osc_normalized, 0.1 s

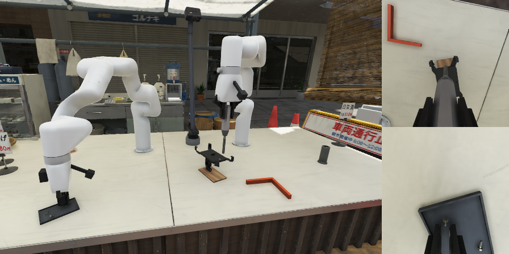R 548 -587 37, 1 -5 -100, 98 22 0, 10. L 490 39 326, 0 -1 -100, 17 -98 1, 30. Camera 1206 -245 491, -94 18 -29, 18 98 2

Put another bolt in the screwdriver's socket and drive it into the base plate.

[0.000, 0.004, -0.010, 0.000, 0.000, 0.000, 0.78, 0.000, 0.001, 0.000, 0.000, 0.000, 0.000, 1.00]
